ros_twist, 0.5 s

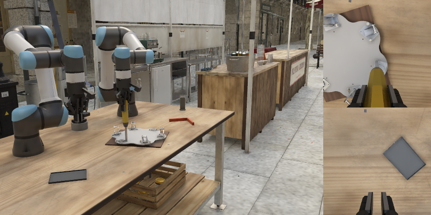R 429 -430 232, 0 0 -100, 0 -100 0, 12. L 436 -105 208, 0 1 -100, 7 -100 -1, 29. Camera 1423 -1412 576, -49 84 -23, 86 50 -2

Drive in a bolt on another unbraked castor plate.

right_twist: {linear: {x: 0.000, y: 0.000, z: 0.000}, angular: {x: 0.00, y: 0.00, z: 0.00}}
right_gripper: {position: 0.012}
left_twist: {linear: {x: 0.025, y: 0.009, z: 0.088}, angular: {x: 0.00, y: 0.00, z: 0.00}}
left_gripper: {position: 0.015}
